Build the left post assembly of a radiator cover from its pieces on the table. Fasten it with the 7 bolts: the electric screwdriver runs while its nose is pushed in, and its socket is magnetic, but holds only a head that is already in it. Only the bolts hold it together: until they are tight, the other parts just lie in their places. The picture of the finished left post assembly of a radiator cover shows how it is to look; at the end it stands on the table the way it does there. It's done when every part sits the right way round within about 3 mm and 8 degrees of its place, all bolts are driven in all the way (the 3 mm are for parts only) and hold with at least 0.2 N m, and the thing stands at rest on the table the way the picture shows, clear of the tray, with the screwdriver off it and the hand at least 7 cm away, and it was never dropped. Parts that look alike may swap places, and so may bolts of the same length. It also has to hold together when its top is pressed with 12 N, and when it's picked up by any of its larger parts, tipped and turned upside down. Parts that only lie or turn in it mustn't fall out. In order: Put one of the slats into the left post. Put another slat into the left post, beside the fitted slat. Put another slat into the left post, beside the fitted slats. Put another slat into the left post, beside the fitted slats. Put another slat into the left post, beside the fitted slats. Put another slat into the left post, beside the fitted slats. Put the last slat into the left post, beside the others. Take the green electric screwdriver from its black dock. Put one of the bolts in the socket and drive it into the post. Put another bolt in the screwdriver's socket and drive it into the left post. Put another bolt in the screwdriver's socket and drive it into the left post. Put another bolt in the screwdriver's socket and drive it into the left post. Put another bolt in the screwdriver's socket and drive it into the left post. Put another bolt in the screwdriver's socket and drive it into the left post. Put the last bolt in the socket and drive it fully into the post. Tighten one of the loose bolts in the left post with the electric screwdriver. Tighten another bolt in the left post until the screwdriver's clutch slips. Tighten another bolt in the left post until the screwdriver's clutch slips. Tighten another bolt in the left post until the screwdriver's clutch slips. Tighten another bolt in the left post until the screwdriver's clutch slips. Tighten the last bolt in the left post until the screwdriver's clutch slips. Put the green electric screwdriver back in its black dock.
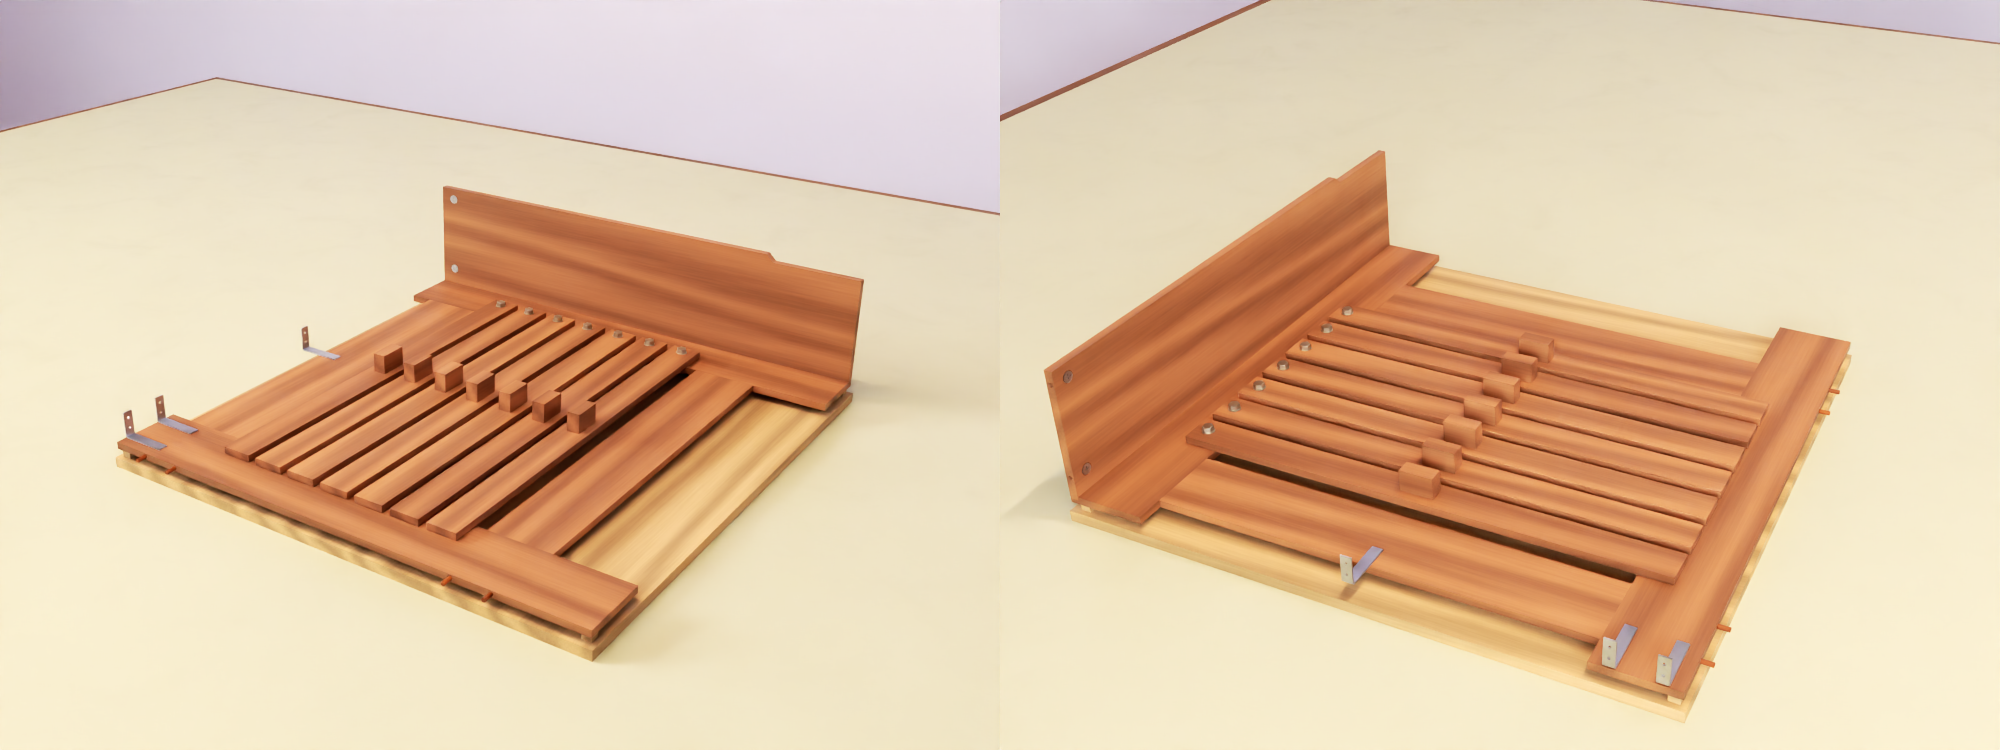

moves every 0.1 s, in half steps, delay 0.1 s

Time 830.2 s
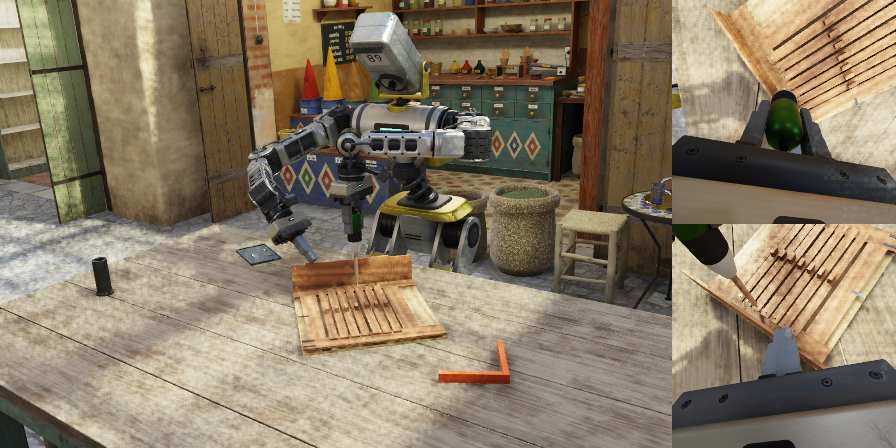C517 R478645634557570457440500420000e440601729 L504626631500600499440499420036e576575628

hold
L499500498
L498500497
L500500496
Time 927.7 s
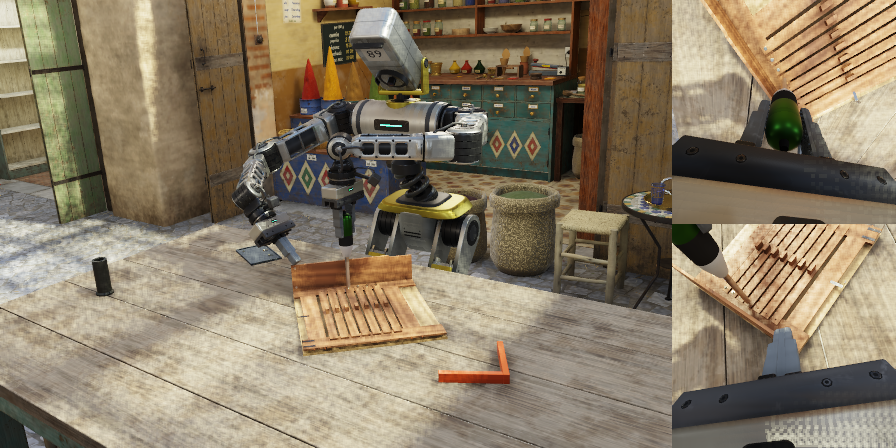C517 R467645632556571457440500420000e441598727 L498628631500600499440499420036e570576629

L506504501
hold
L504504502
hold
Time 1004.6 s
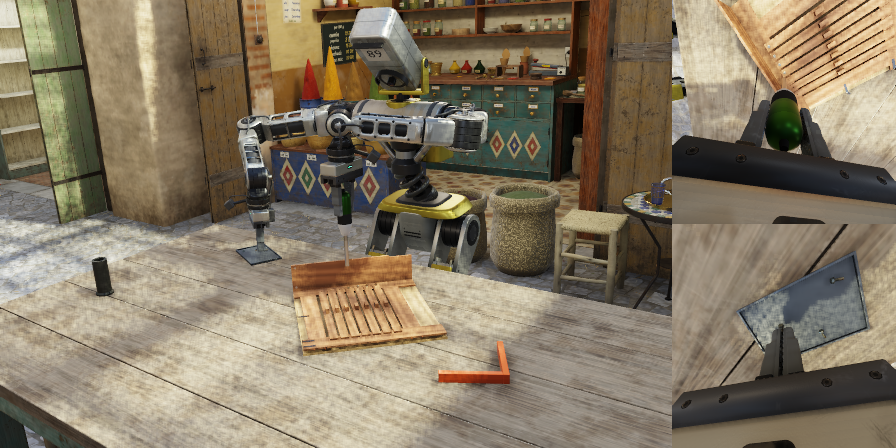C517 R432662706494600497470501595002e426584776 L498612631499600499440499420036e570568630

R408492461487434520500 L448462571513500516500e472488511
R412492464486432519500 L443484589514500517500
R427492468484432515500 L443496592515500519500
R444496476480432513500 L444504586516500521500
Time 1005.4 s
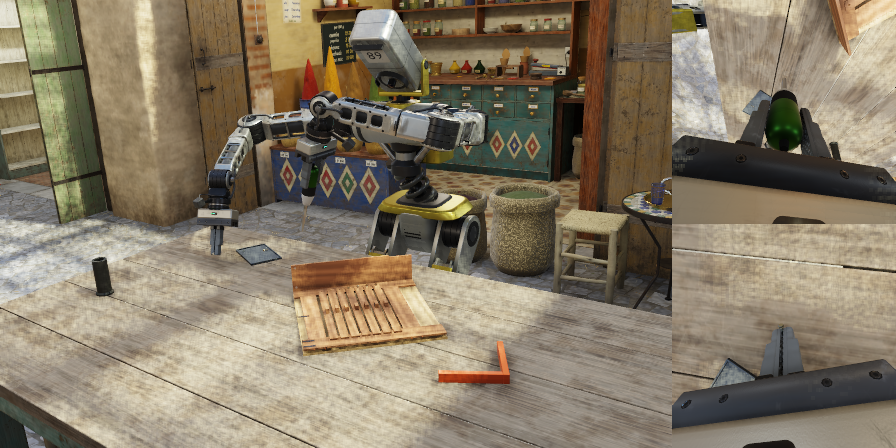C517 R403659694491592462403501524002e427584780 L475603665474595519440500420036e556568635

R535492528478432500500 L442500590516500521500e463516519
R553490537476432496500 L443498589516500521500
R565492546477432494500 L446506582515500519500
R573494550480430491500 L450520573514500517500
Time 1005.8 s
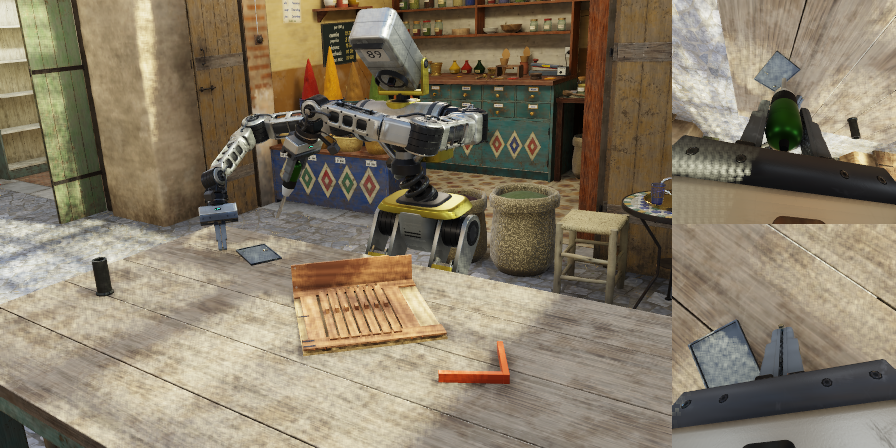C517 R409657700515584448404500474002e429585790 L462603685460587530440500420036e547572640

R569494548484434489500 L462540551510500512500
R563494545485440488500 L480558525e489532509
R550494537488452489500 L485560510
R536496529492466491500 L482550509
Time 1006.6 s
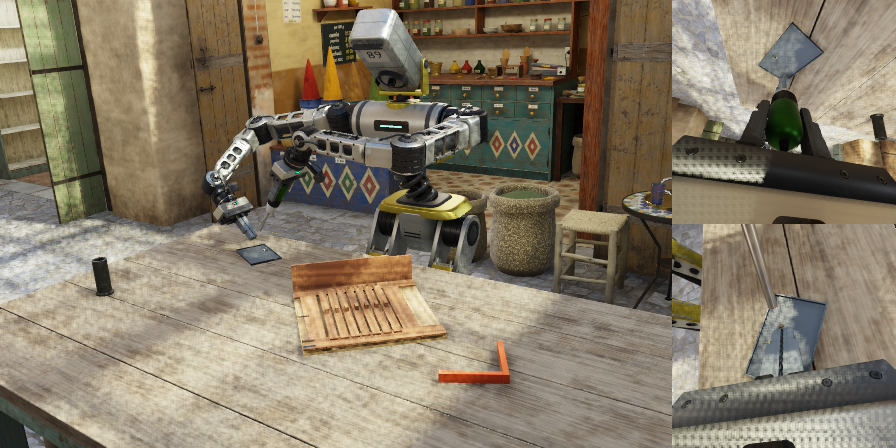C517 R429655715557571457440500420002e431587795 L449621700453581536440500420036e539584647

hold
hold
hold
hold
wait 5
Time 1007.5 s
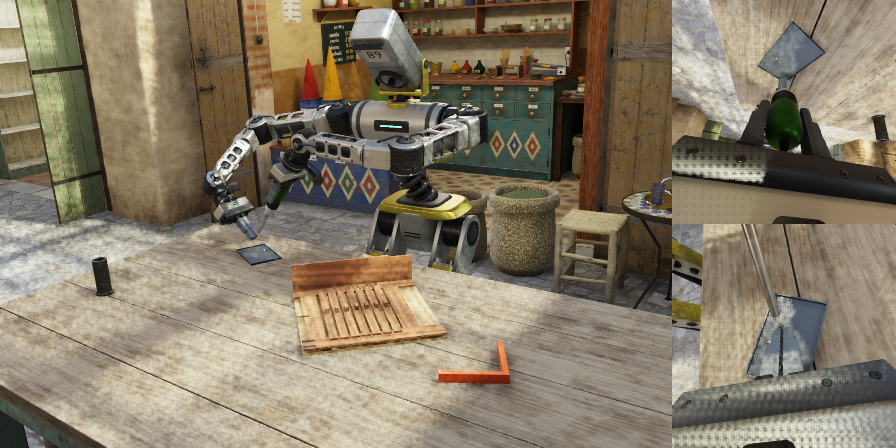C517 R429655715556571458440500420002e431587795 L449622701453581536440500420036e538585647

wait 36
L497498499
L491500501
L489500502
R500498500
L498498501
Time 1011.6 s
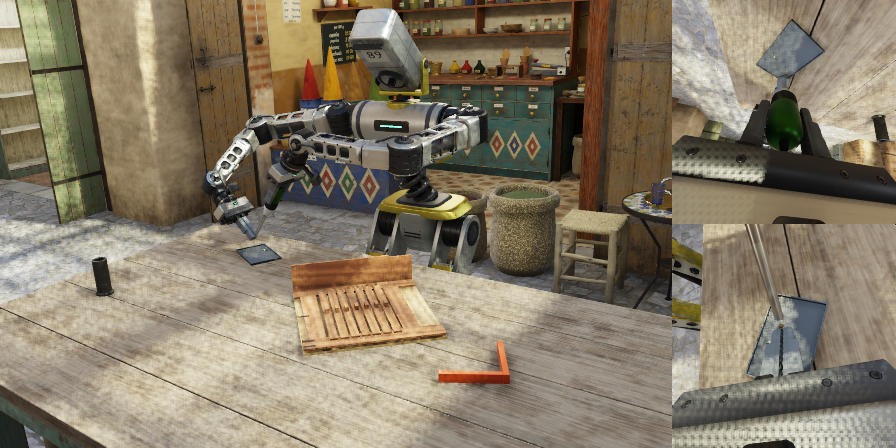C517 R429655715556571458440500420002e431587795 L447622701453581536440500420036e537585648

hold
hold
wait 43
L499502503
L499504503
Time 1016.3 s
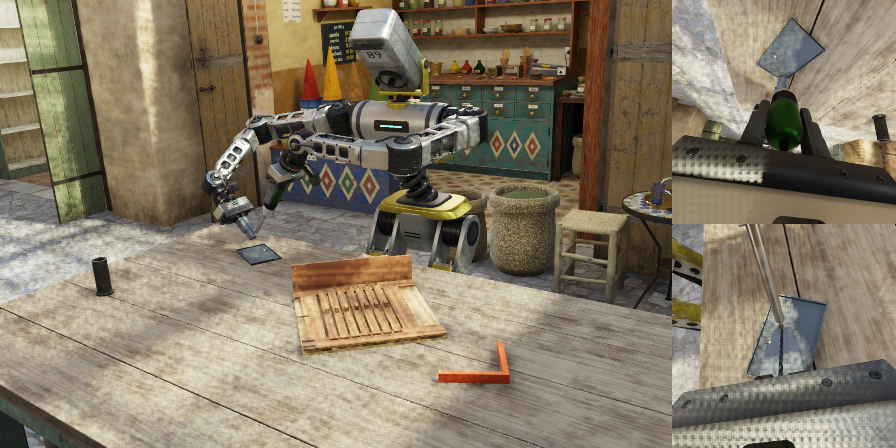C517 R429655715556571458440500420002e431587795 L447622701453581536440500420036e537585649

L497504502
L496502500
L497502502
L498502504
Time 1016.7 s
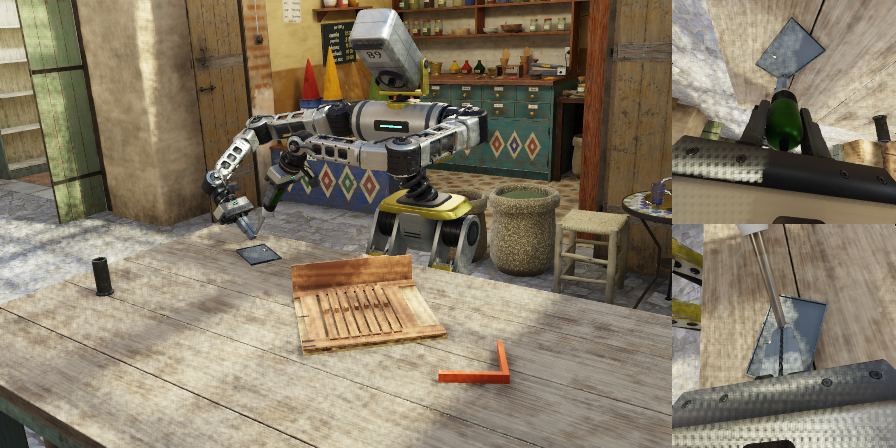C517 R429655715556571458440500420002e431587795 L446623701453581536440500420036e536585649

R502500499499500498500 L498502504
L497500502
L497500499
L498500497
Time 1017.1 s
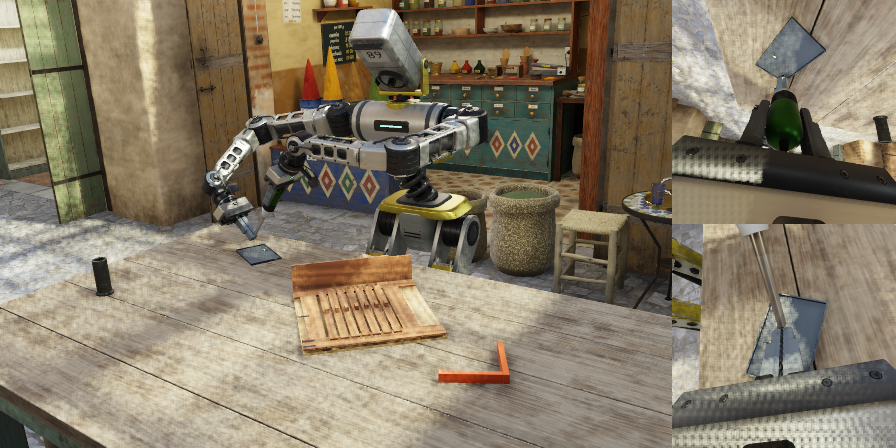C517 R429655715557571458440500420002e431587795 L446624702454581536440500420036e536586650

L501502497
L502502499
L504502502
L505502504
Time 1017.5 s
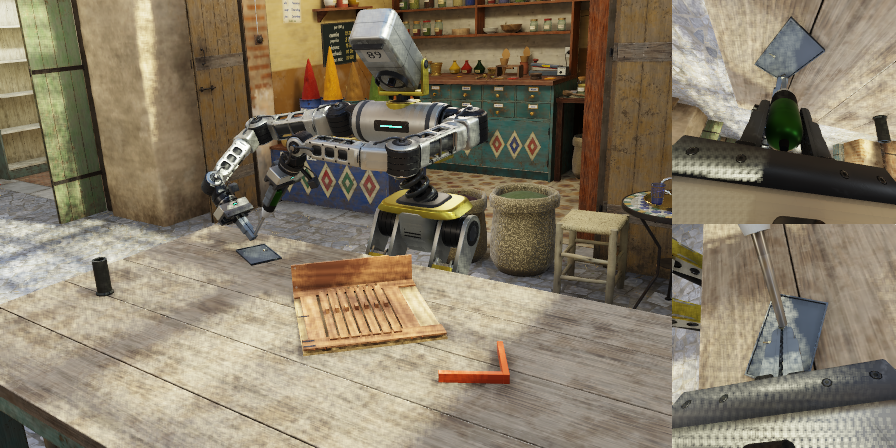C517 R429655715557571458440500420002e431587795 L446624701453581536440500420036e536586649

L502500506
L499498506
L496498505
L495498503
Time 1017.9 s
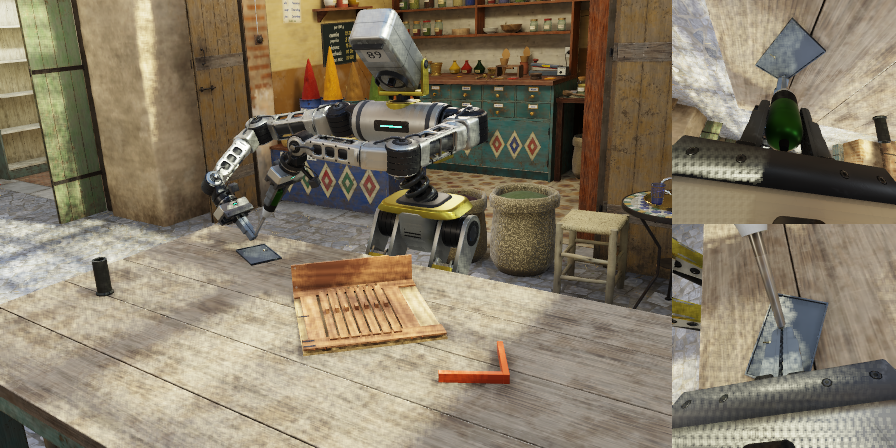C517 R429655715557571458440500420002e431587795 L446624702453581535440500420036e536586649

L494498502
L496500500
L497500499
L499502498
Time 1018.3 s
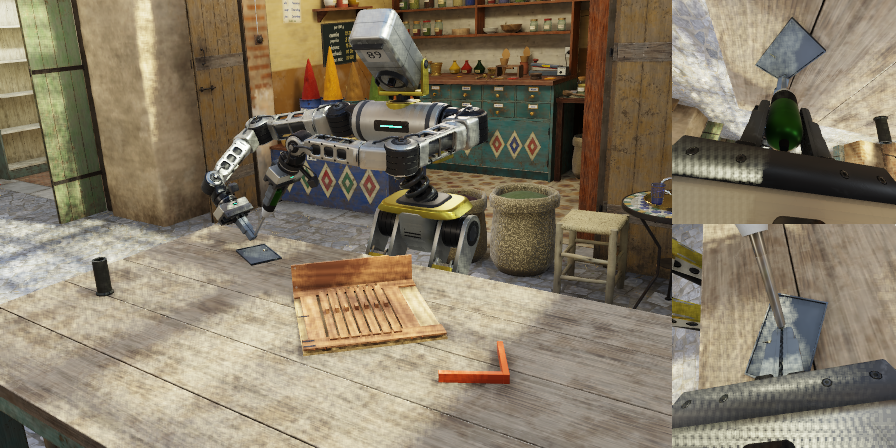C517 R429655715557571458440500420002e431587795 L446624702454581536439501420036e535586650

L500502500
hold
L497504502
L493506504
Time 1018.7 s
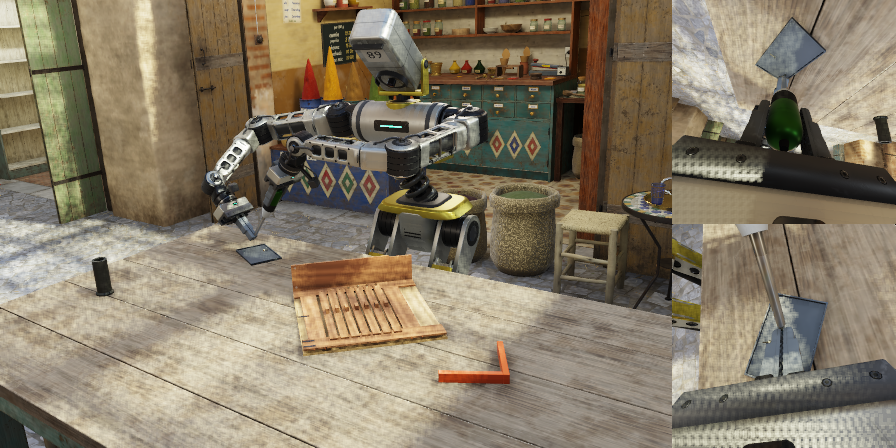C517 R429655715556571458440500420002e431587795 L446624701454581536440501420036e536586650

R502496499 L494506506
L494506506
L494508506
L494508506
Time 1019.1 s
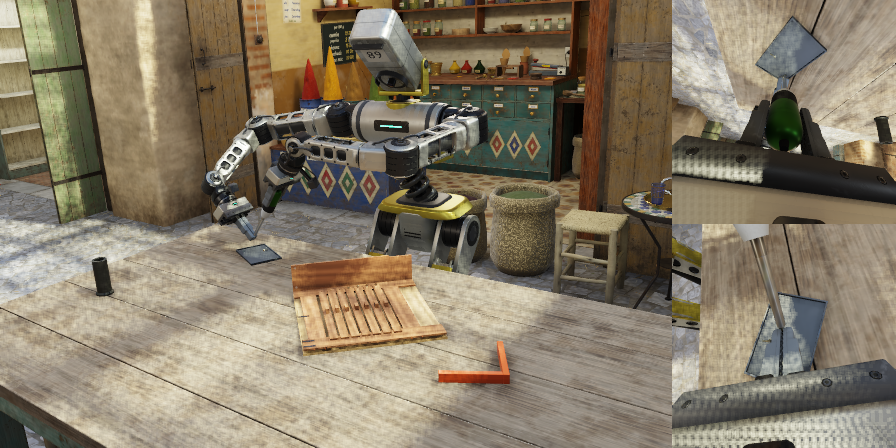C517 R429655715556571458440500420002e431587795 L445625702454581536440501420036e535586650

hold
hold
L497502502
hold
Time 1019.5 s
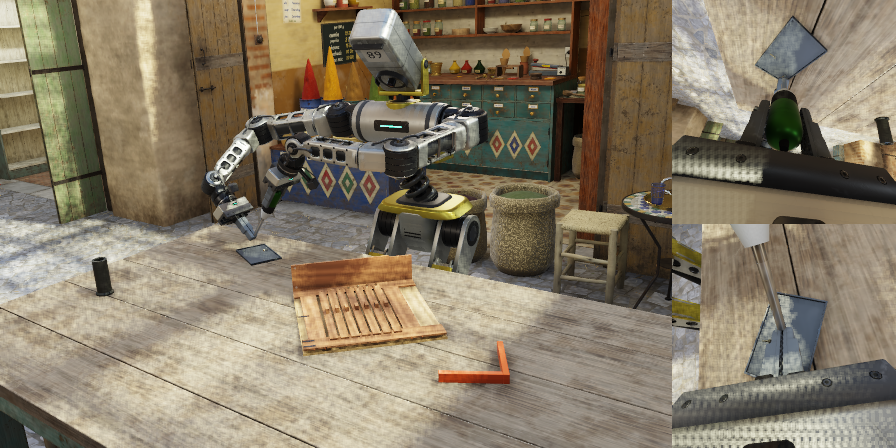C517 R428655715556571458440500420002e431587795 L445625702454581536440500420036e535586651

L500498500
L503494498
L503496498
L502496499
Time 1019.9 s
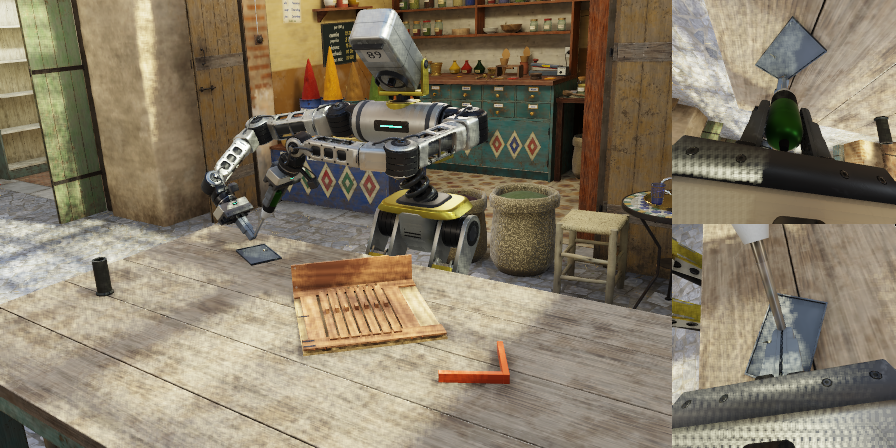C517 R429655715557571457440500420001e431587795 L446625702454581536440500420036e535586650

hold
L500498500
hold
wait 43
R500502500500500500515
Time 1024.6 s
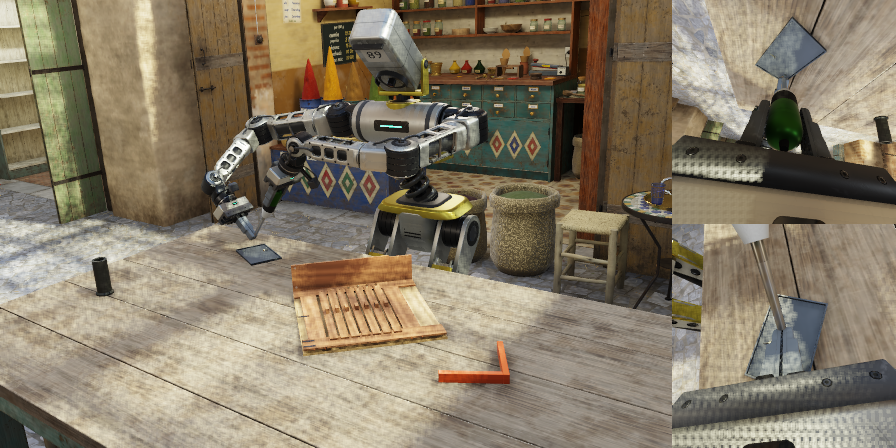C517 R429655715557570457440500420001e431587795 L446624702454581536440500420036e536586650

hold
hold
hold
hold
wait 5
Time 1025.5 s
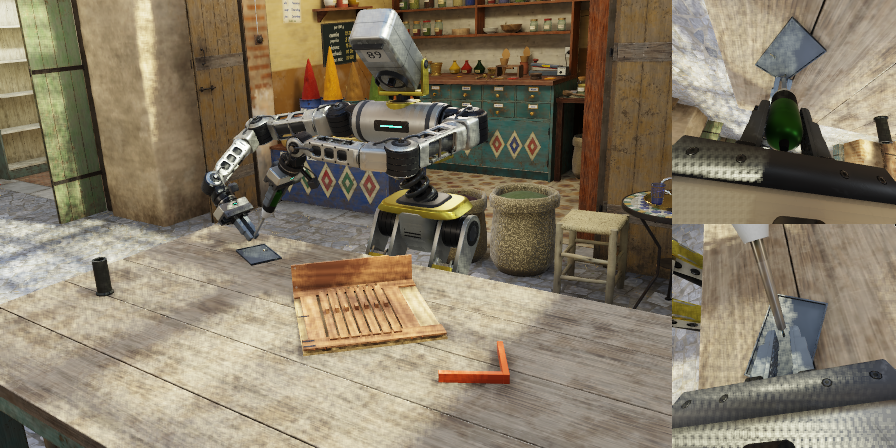C517 R429655715557570457440500420016e431587795 L446624702453581536440500420036e536586650

hold
hold
hold
hold
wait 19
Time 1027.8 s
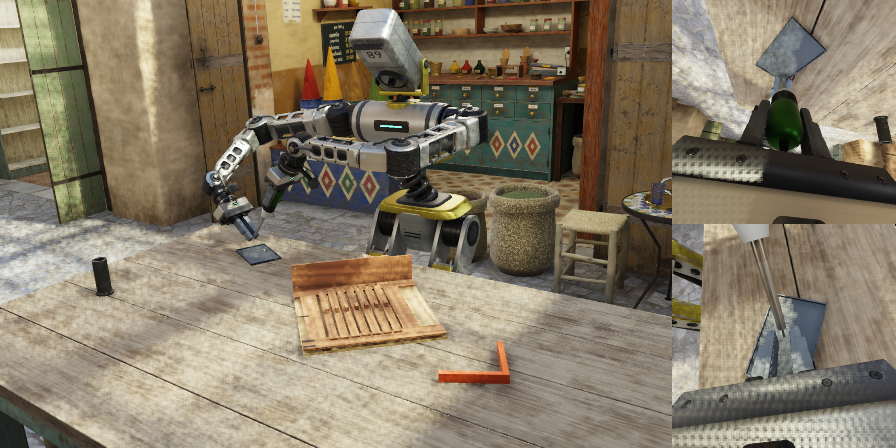C517 R429655715557570457440500420016e431587795 L446624702453581536440500420036e536586650

hold
hold
hold
hold
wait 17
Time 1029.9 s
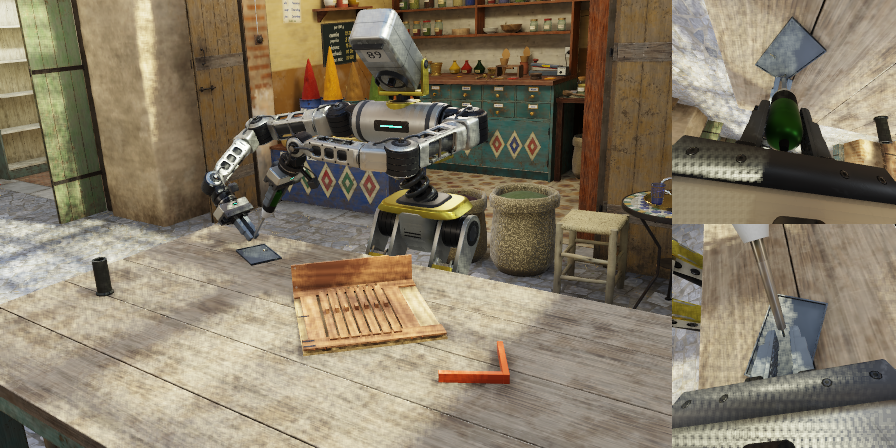C517 R429655715557570457440500420016e431587795 L446624702453581536440500420036e536586650

hold
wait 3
L506486494e506488491
Re500496500 L516470487
L521456481
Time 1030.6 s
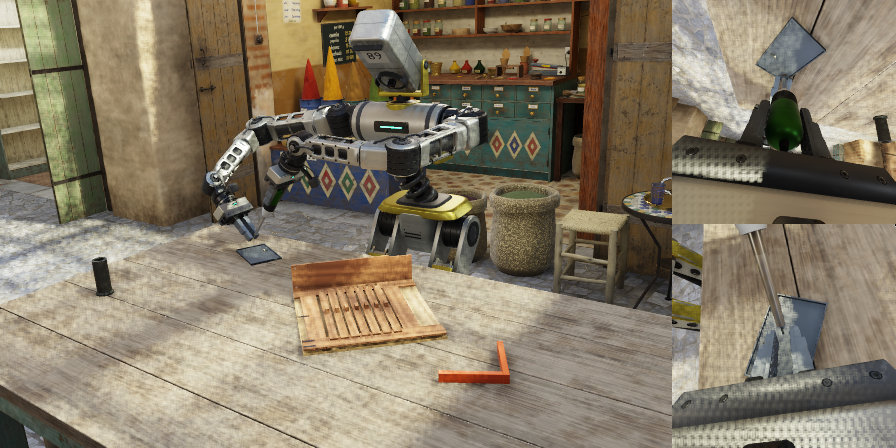C517 R429655715557570457440500420016e431587795 L447623701453581536440500420036e536585649

R502498499 L521448484
L516442487
L507426493
R503492491 L515428479496500498500
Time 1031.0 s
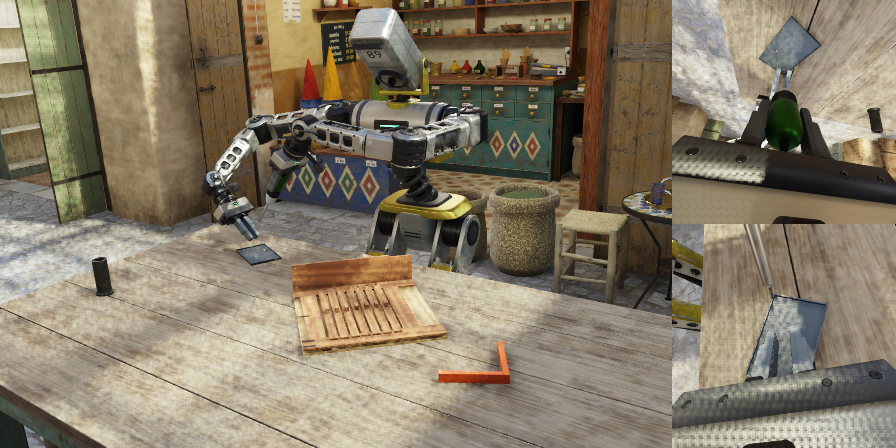C517 R429655715557570457440500420016e431586795 L450611698453581536440500420036e539579646

R513480475500500500503 L530444454492500491500
R525474450 L541468431489500486500
R536476427500500500492 L548490419487500484500
R539480413 L551504413486500483500
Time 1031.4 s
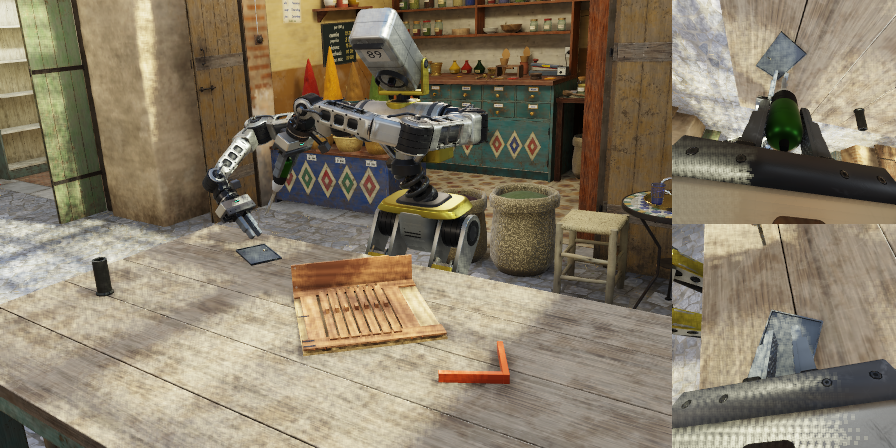C517 R433651707557570457440500420019e430586792 L457601687460587530440499420036e543572643

R536482405 L551506410487500480500e534482478
R540482403 L552504407485500481500
R542482404 L554504406486500483500
R545482404 L555504408485500481500
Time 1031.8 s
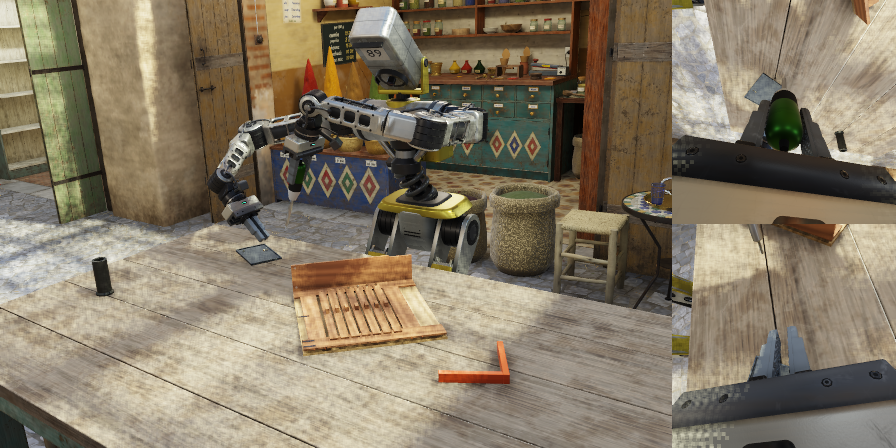C517 R442647686557570458440501420011e427588778 L469602667473594520440500420036e550568638

R544482405498500501497 L554500410485500481500
R543480408 L555500412485500481500e530480490
R545482407e507494415 L556502409486500483500
R545482407500502500496 L557506411485500481500
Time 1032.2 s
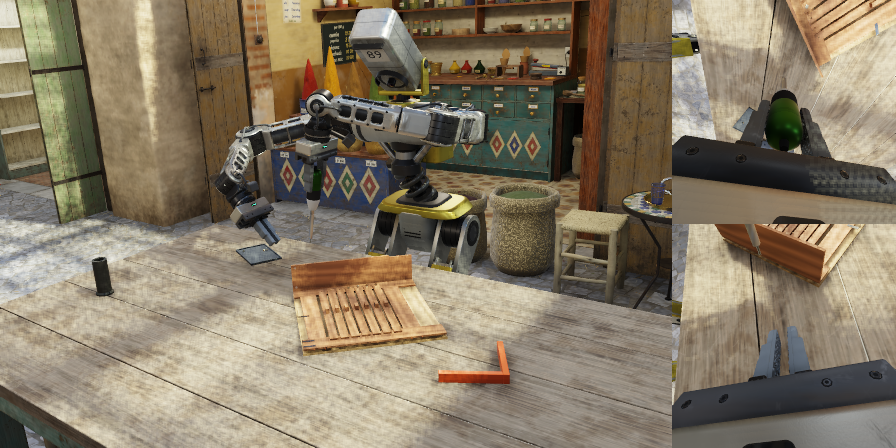C517 R452643665557570458440500420011e427590761 L481603647487599510440500420036e557566635

R541484409500502500489 L556510414483500480500
R537490414 L543534437489500486500
R532488417 L523564469496500493500
R530490428498500501500 L510580489
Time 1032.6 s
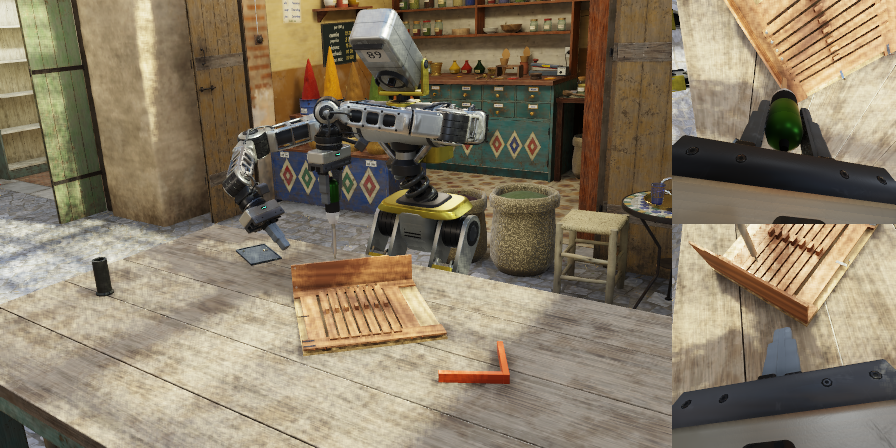C517 R460640645557570458440501420000e431589742 L492608631499600501440500420036e563565633

R527494442 L499570498
R521504458 L498552501e502520496
R516516473 L498536501
R510524486 L500520500
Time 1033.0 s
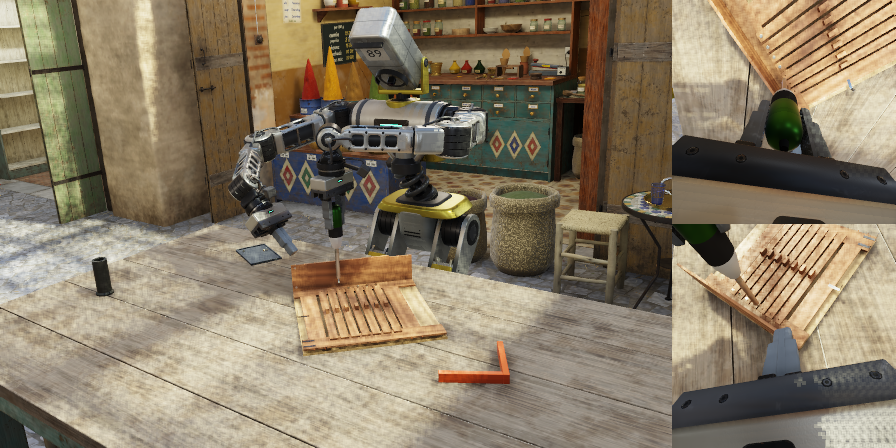C517 R466640633557570457440500420000e438589729 L492623630500600500439500420036e564573631

R505528497
R500520500
R502514499
R503508498 L500498500
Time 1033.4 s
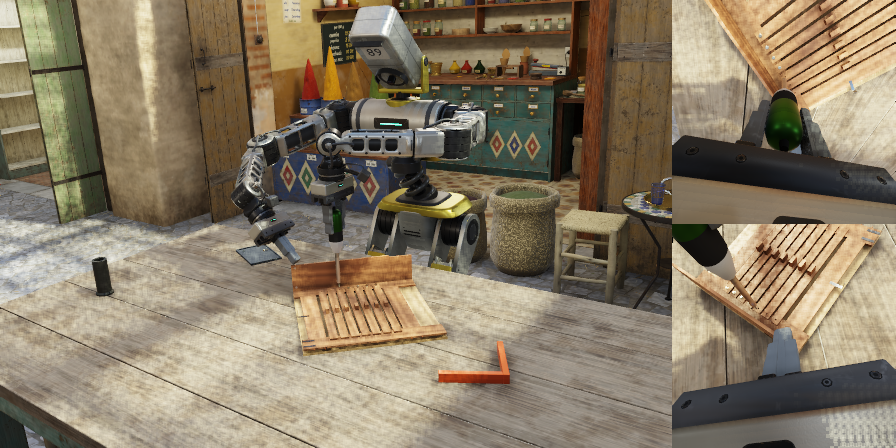C517 R467645632557570457440500420000e441592726 L492625630500600500439500420036e564574631

hold
hold
hold
hold
hold
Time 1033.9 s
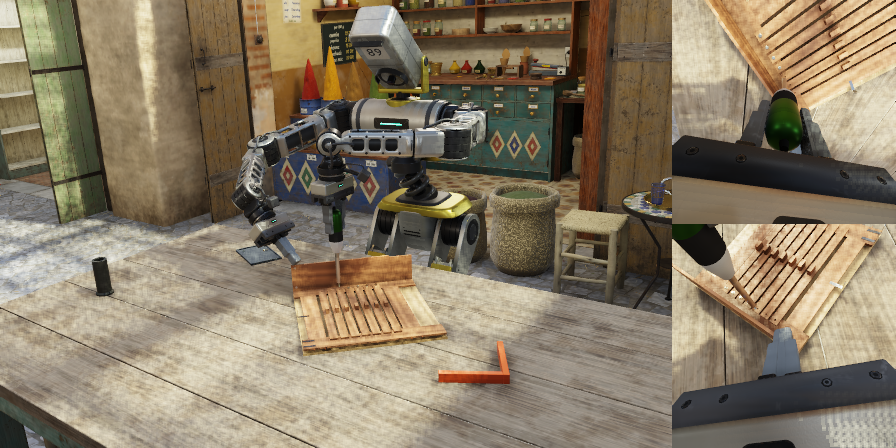C517 R467645632557570457440500420000e441592726 L492625630500600500439500420036e564574631

hold
hold
hold
hold
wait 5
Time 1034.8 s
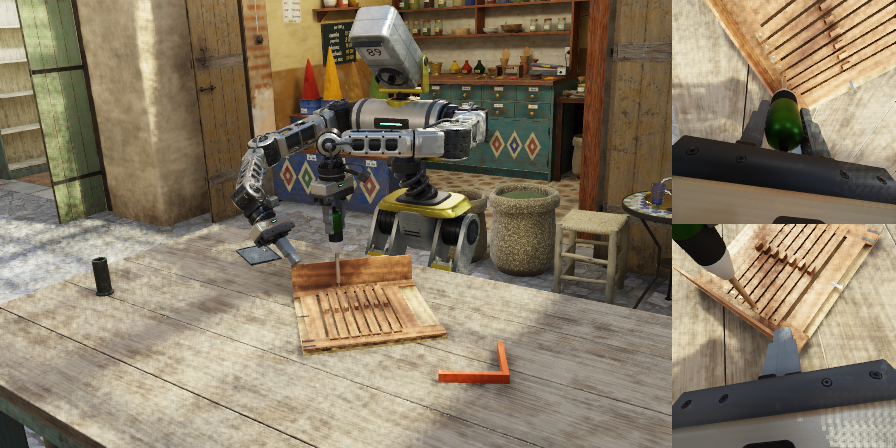C517 R467645632557570457440500420000e441592726 L492625630500600500439500420036e564574631

hold
hold
hold
hold
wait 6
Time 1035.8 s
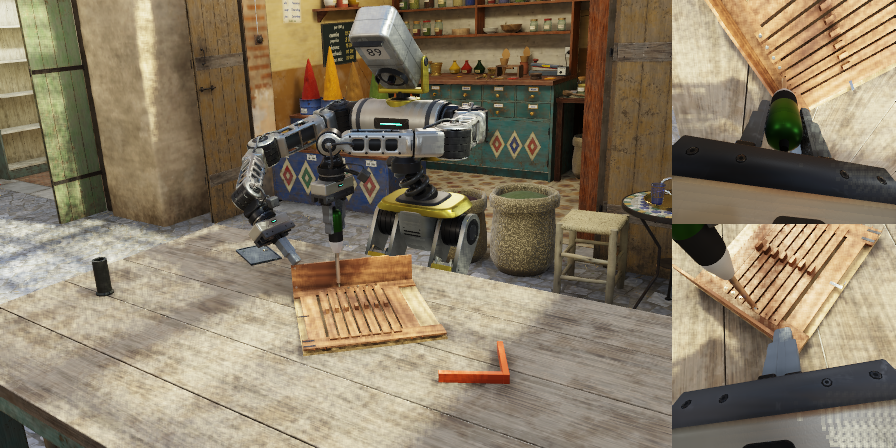C517 R467645632557570457440500420000e441592726 L492625630500600500439500420036e564574631

hold
hold
hold
hold
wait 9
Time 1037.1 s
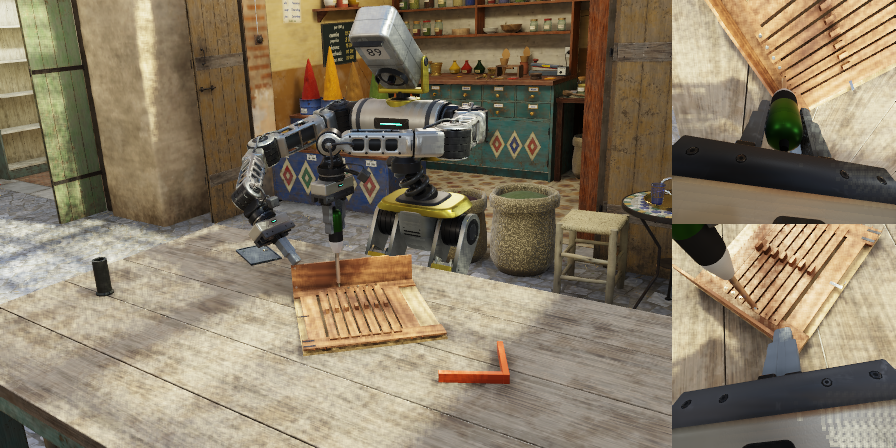C517 R467645632557570457440500420000e441592726 L492625630500600500439500420036e564574631

hold
hold
hold
hold
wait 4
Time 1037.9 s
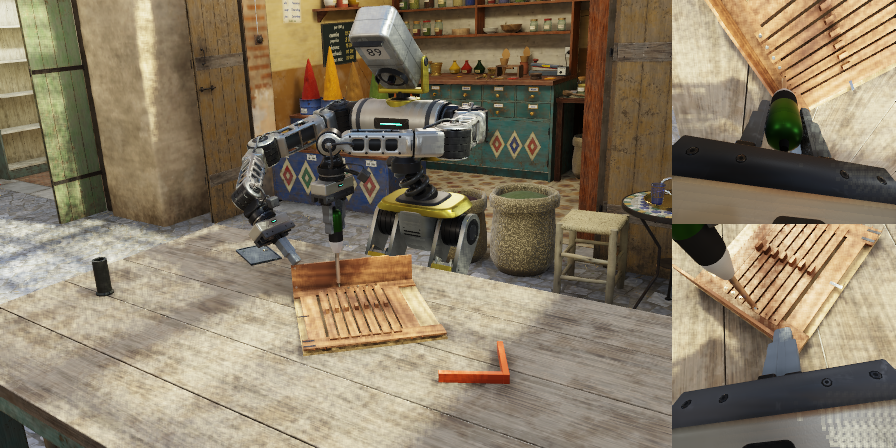C517 R467645632557570457440500420000e441592726 L492625630500600500439500420036e564574631

hold
R501504502
R501506502 L501502497
L502504496
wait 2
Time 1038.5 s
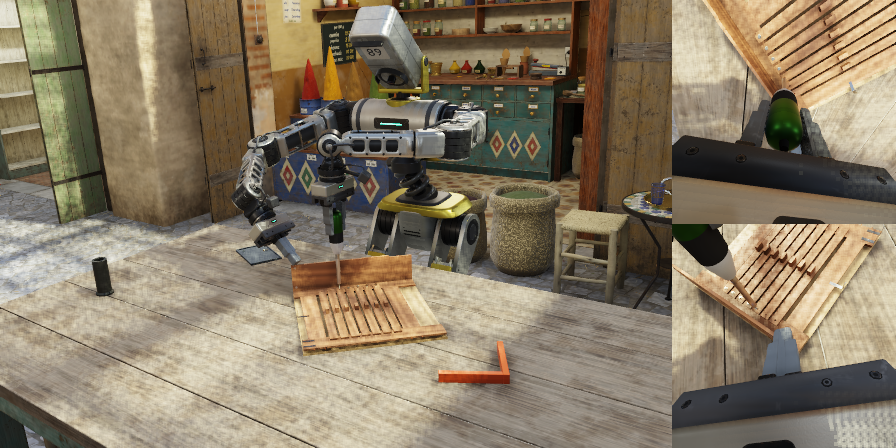C517 R467645632557570457440500420000e441592726 L492626630500600500439500420036e565574631

hold
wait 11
L499498498
hold
hold
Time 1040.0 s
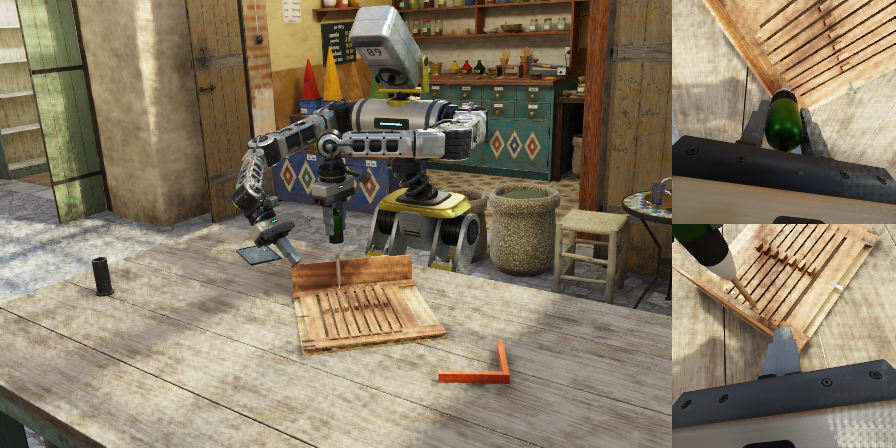C517 R467645632557570457440500420000e441592726 L492625629500600500439500420036e564574631

hold
hold
hold
hold
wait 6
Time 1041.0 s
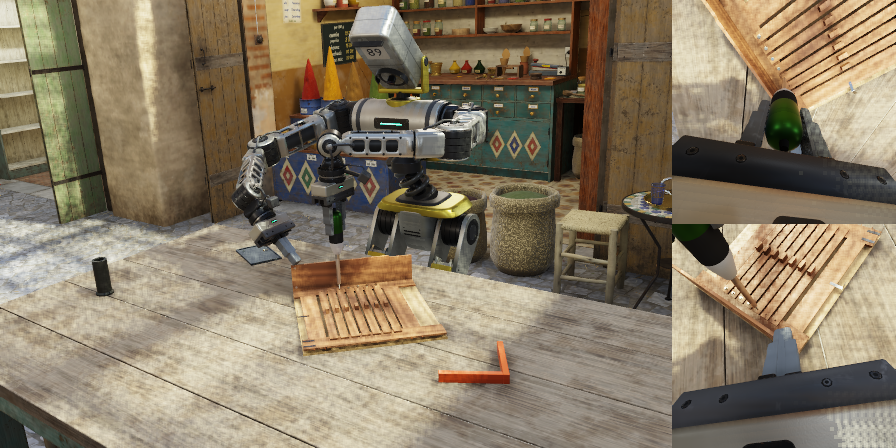C517 R467645632557570457440500420000e441592726 L492625629500600500439500420036e564574631

hold
hold
hold
hold
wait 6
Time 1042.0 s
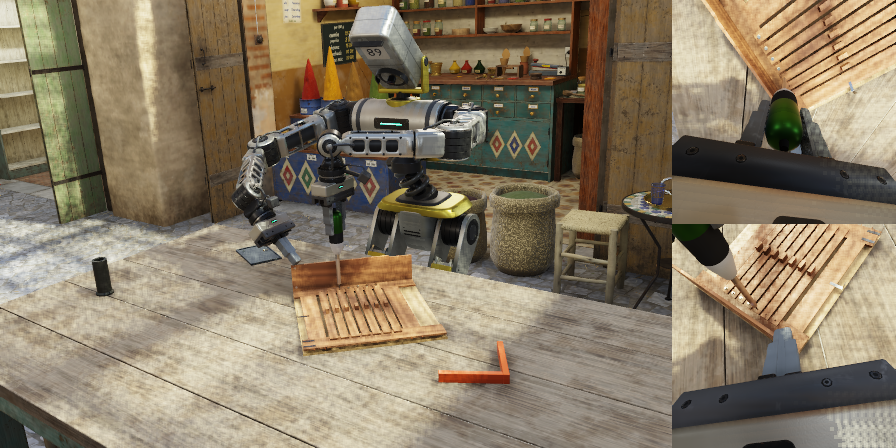C517 R467645632557570457440500420000e441592726 L492625629500600500439500420036e564574631

hold
hold
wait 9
L500500500
L499502498
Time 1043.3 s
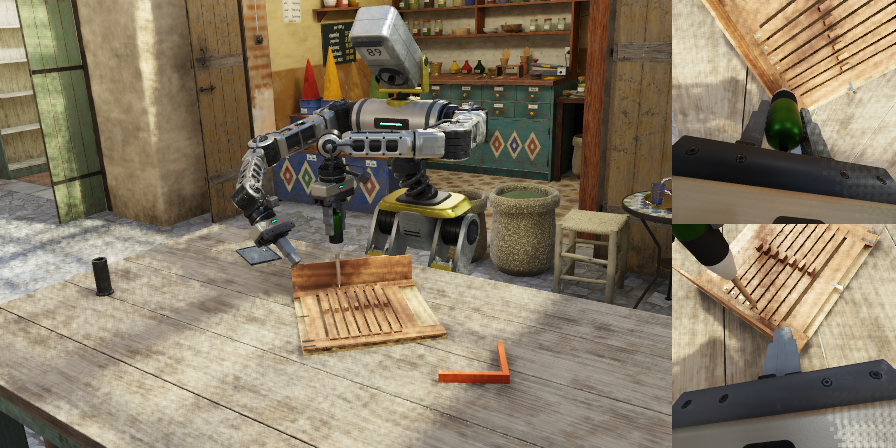C517 R467645632557570457440500420000e441592726 L492625629500600500439500420036e564574631

L499504498
L499504498
L499502498
hold
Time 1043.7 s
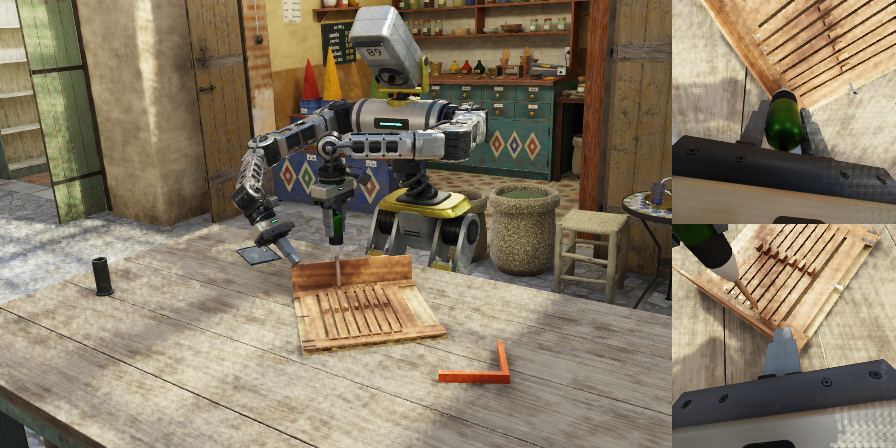C517 R467645632557570457440500420000e441592726 L492627629500600500439500420036e564575631

L497500499498500501500
hold
L498500501
L499500498
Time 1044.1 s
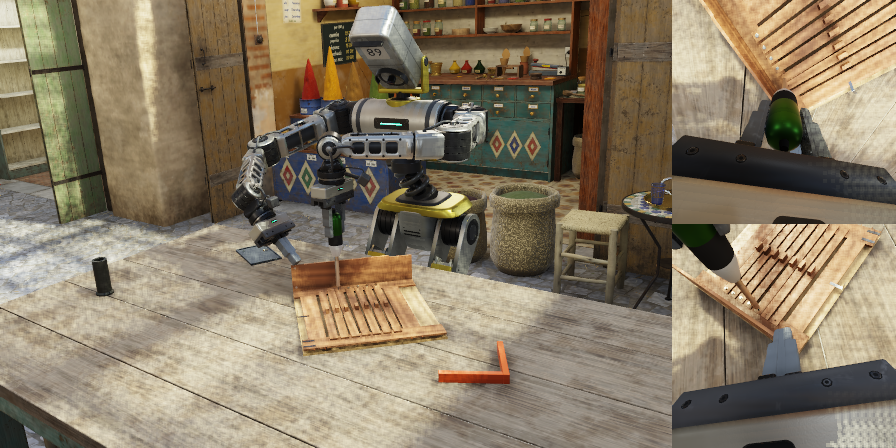C517 R467645632557570457440500420000e441592726 L492627629499600500439500420036e564575631

hold
L502498496
L505498497
hold
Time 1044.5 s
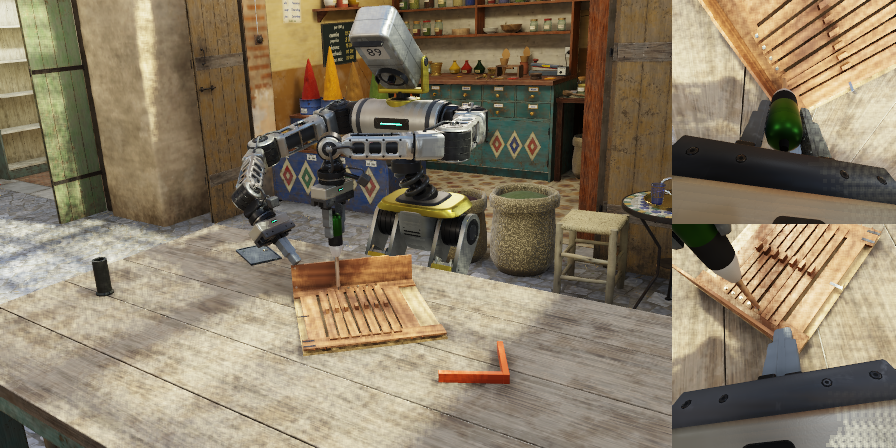C517 R467645632557570457440500420000e441592726 L492627629499600500439500420036e564575631

L503498501
L501498502
hold
L497498502
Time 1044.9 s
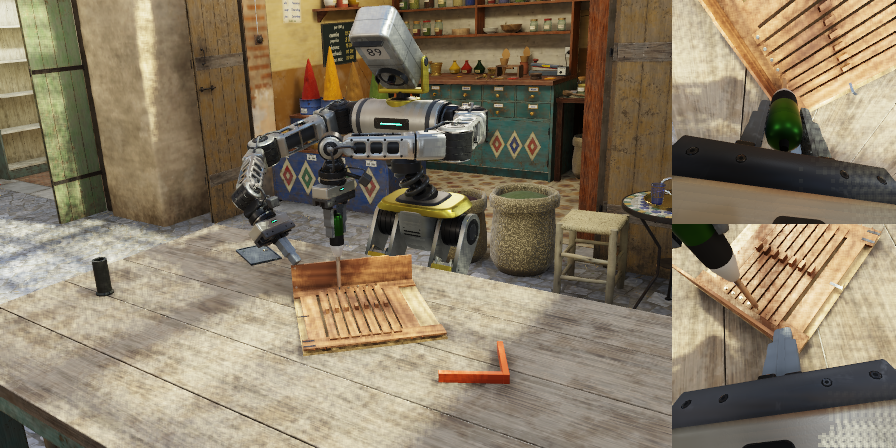C517 R467645632557570457440500420000e441592726 L492627629499600500440500420036e565575631

L496498500
L494498499
L496498498
hold
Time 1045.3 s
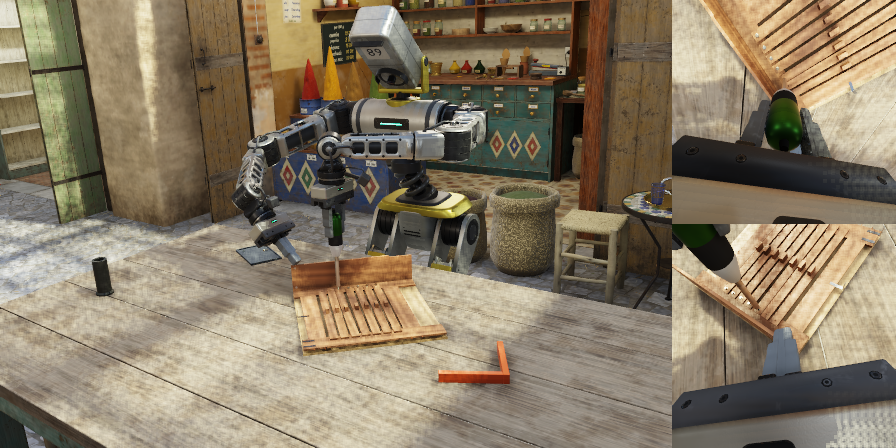C517 R467645632557570457440500420000e441592726 L492627629499600500439500420036e564575631

L501500497
L502502499
L502504499
L500502500
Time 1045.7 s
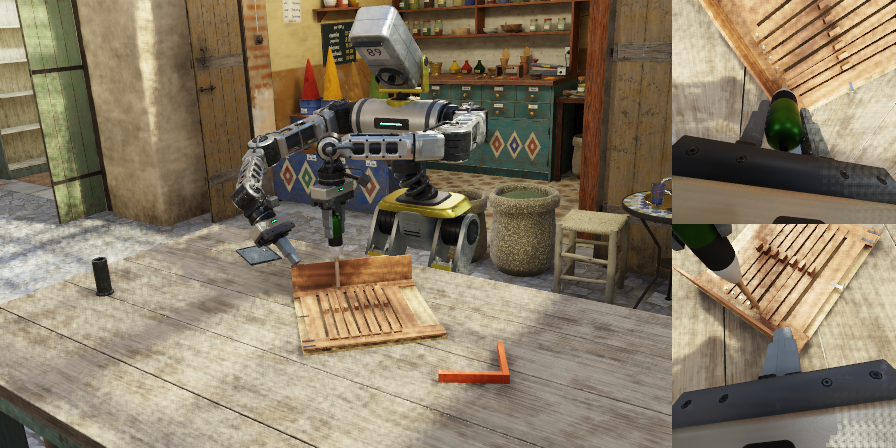C517 R467645632557570457440500420000e441592726 L492627629499600500439500420036e564575631

hold
hold
hold
hold
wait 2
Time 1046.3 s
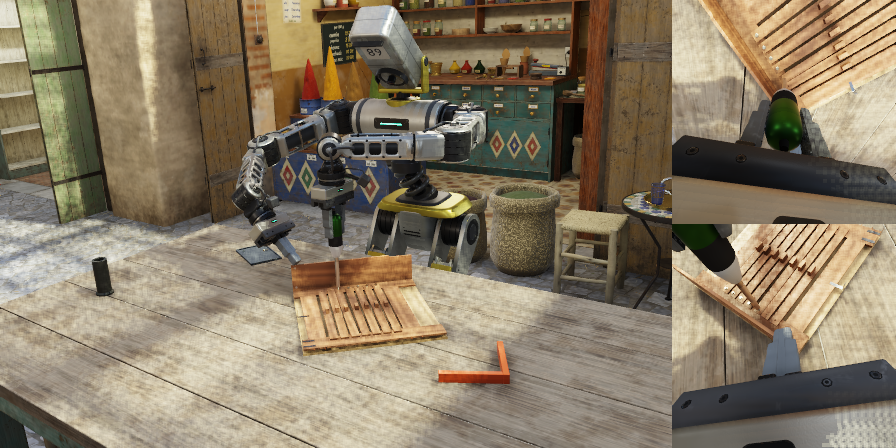C517 R467645632557570457440500420000e441592726 L492627629499600500439500420036e564575631

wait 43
L500502500
L502504499
L500506500
L500508500499500498500
L503506501
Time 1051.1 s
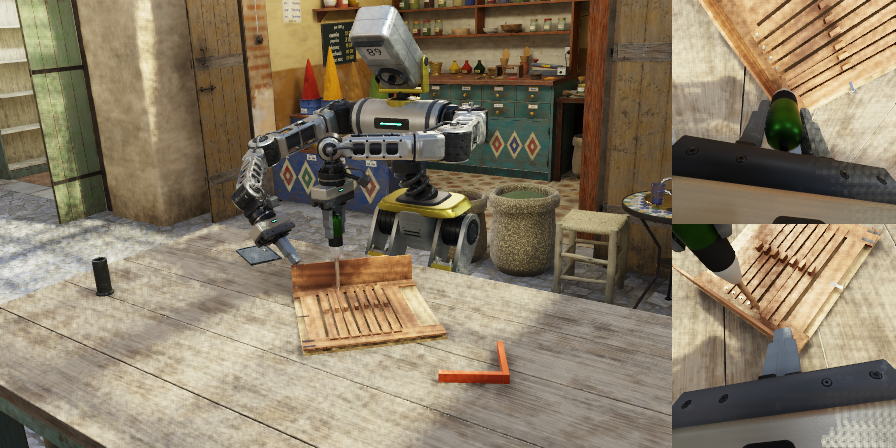C517 R467645632557570457440500420000e441592726 L492628629499600500439499420036e564575631

L506506501
L507506500
L507506500
hold
